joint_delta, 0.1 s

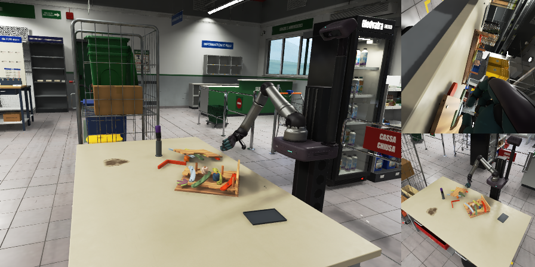R joints 91 61 19 99 -120 -66 -43, 366 -354 60, 87 -22 -43, 28 96 6, 4, tips 18 33 106, 19 61 108, 6 43 74, -10 40 66, -21 39 60. Torso joints 642. Base. Camera 1198 1263 573, -38 -90 -22, -92 38 3

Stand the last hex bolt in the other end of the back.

R500498500502500500500499t500500500i500500500m500500499r500500500l500500500
